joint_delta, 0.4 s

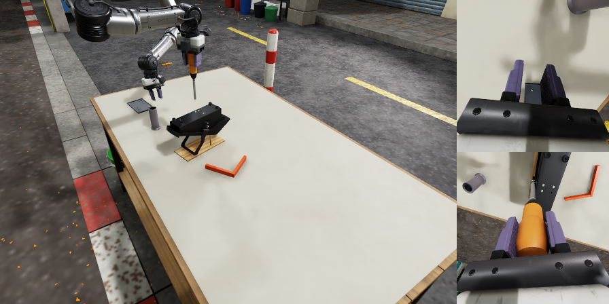R joints 62 25 -81 93 65 -88 -26, 508 -74 377, -1 1 -100, 100 5 -1, 37. L joints 15 22 -90 97 3 -70 62, 195 26 107, 20 -9 -97, -47 -88 -2, 28. Torso joints 635. Base. Camera 1166 -1004 788, -37 70 -61, 88 47 0

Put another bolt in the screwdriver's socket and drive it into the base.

R515509504413518527428463 L538447426458675398298500 B500500500
